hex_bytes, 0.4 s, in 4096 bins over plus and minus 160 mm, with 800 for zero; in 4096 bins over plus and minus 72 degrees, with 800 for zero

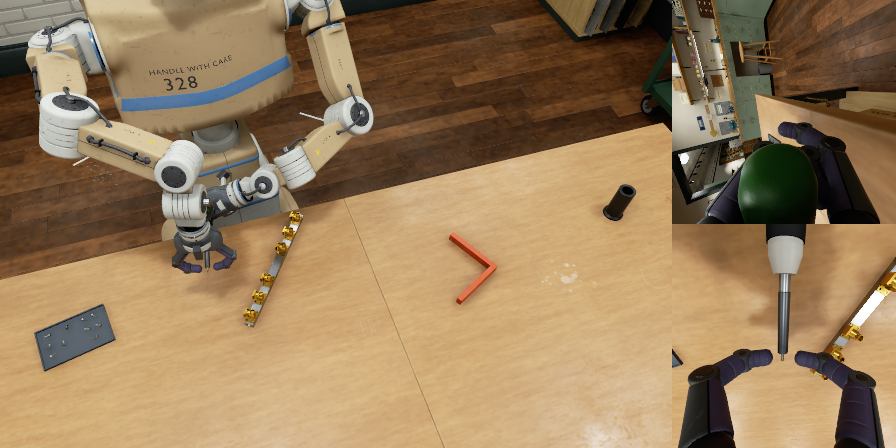R -261 1037 631, 0 100 1, 99 -1 14, 22, tips 0 -20 130, 0 19 131. L -354 1063 782, -89 42 -15, 42 91 8, 0, tips 0 2 140, 0 19 72. Base. Camera 1131, 1 81 59, 100 -1 0

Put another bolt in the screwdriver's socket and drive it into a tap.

7F782380A72A83E8A6D1E8008008008008008008F67606FB83C7D272CFFF800800800800800800800800800
